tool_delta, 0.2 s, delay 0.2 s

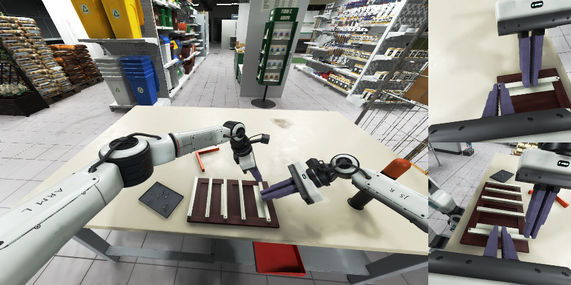R 190 485 301, -75 66 5, 6 0 100, 9. L 185 483 382, 48 88 -3, -6 0 -100, 6. Base. Head 4 38. Camera 523, 0 61 79, 100 0 0

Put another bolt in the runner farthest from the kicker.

R497499502500499500501 L499500503500500500494 B500500500
